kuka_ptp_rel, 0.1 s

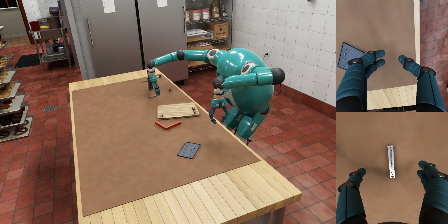R joints 83 78 -57 76 89 -86 -87, 567 -439 815, 0 0 -100, -24 97 0, 117, tips 0 -68 146, 12 66 147, -12 66 147. L joints 71 107 -46 118 -77 82 -161, 410 399 893, 0 0 -100, -96 27 0, 29, tips 0 24 145, 12 -22 146, -12 -23 146. Torso joints 390. Base. Camera 1119 1621 1669, -27 -85 -45, -94 34 -7

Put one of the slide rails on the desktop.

R: PTP_REL {A1 -0.43, A2 -0.25, A3 -0.06, A4 -0.12, A5 -0.19, A6 0.50, A7 -0.03}
R: GRIP(100.9)
R: SET_thumb({thumb_x 0.0, thumb_y 3.8, thumb_z -0.4})
R: SET_index({index_x 0.0, index_y -4.3, index_z -0.8})
R: SET_middle({middle_x 0.0, middle_y -5.2, middle_z -0.5})
